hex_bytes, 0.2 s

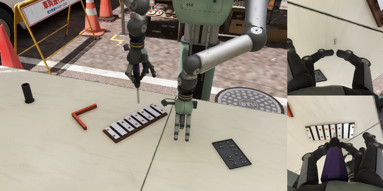R -23 591 1023, 0 100 0, 76 0 65, 21, tips 0 -21 144, 23 77 145, 0 18 145, -23 78 145. L 172 769 919, -2 100 1, 12 0 99, 5, tips 0 12 129, 23 -103 129, 0 -11 130, -23 -102 130. Base. Camera 808, 0 56 83, 100 -1 0

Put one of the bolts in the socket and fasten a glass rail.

800800800800800800F328008008008008008008008008008008008008307F18E080283D7B7F58800800800800800800800800800800800800800800800
